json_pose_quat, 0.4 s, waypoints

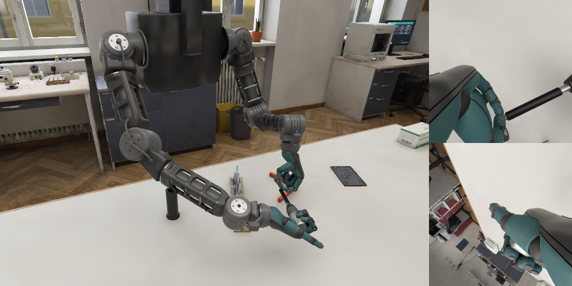R 685 56 182, 41 76 50, 37 37 -86, 0, tips 65 95 80, 21 38 73, 5 33 66, -11 37 71. L 495 111 117, -5 -68 -73, -48 -63 62, 0, tips 17 -39 106, 20 -53 108, 7 -44 65, -10 -43 58. Base. Camera 997 -493 685, -74 49 -46, 55 84 1
{"right": {"position": [0.685, 0.056, 0.182], "rotation": [0.822, -0.492, 0.086, -0.274], "gripper": 0.000, "thumb": [0.065, 0.095, 0.080], "index": [0.021, 0.038, 0.073], "middle": [0.005, 0.033, 0.066], "ring": [-0.011, 0.037, 0.071]}, "left": {"position": [0.495, 0.111, 0.117], "rotation": [0.361, 0.899, -0.238, 0.070], "gripper": 0.000, "thumb": [0.017, -0.039, 0.106], "index": [0.020, -0.053, 0.108], "middle": [0.007, -0.044, 0.065], "ring": [-0.010, -0.043, 0.058]}, "base": [0.000, 0.000, 0.000]}

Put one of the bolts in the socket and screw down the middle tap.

{"right": {"position": [0.686, 0.056, 0.182], "rotation": [0.821, -0.492, 0.084, -0.276], "thumb": [0.063, 0.096, 0.080], "index": [0.021, 0.040, 0.068], "middle": [0.005, 0.036, 0.061], "ring": [-0.011, 0.038, 0.067]}, "left": {"rotation": [0.429, 0.872, -0.229, 0.049], "thumb": [0.018, -0.044, 0.104], "index": [0.020, -0.049, 0.105], "ring": [-0.010, -0.042, 0.058]}, "base": [0.001, 0.000, 0.001]}
